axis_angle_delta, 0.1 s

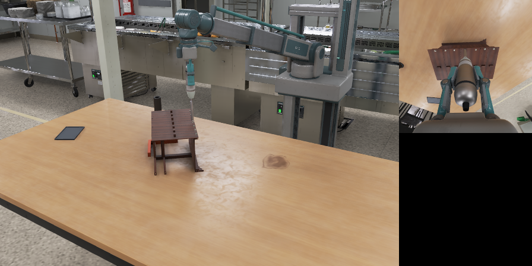R 923 -157 333, -1 1 -100, 77 64 0, 34. Base. Camera 2148 689 763, -76 -51 -40, -54 84 -3

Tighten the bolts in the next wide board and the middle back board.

position: -0.2 0.2 -0.4; rotation: 1.00 0.05 0.00 0.7; gripper: 0.0
